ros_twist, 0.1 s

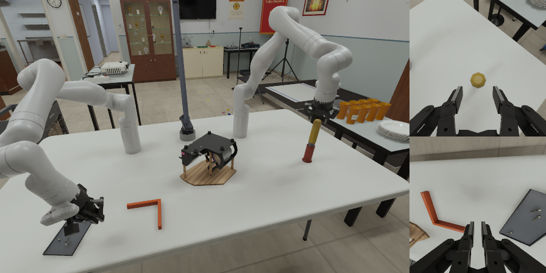R 606 -412 854, -21 27 -94, -2 -96 -28, 13. L 432 540 1015, -35 35 -87, 71 71 0, 55. Camera 1146 -180 1410, -85 22 -49, 25 97 -1

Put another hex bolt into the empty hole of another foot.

right_twist: {linear: {x: -0.031, y: 0.002, z: -0.024}, angular: {x: 0.09, y: 0.43, z: -0.62}}
right_gripper: {position: 0.013}
left_twist: {linear: {x: 0.000, y: 0.000, z: 0.000}, angular: {x: 0.00, y: 0.00, z: 0.00}}
left_gripper: {position: 0.055}
